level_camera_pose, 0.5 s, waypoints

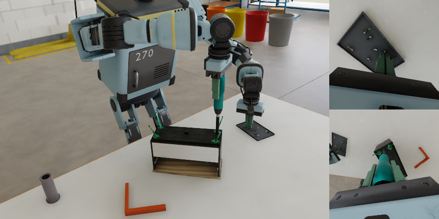R 146 395 820, -2 100 0, -49 0 -87, 36. L 336 701 1081, 0 100 0, -87 0 48, 2. Base. Camera 716, -3 48 88, 100 7 0
R537599455498600500451500413036 L584675520500600500413500548002 B500500500

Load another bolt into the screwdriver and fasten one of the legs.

R536598455500600501452501412000 L584676520500600500413500549000
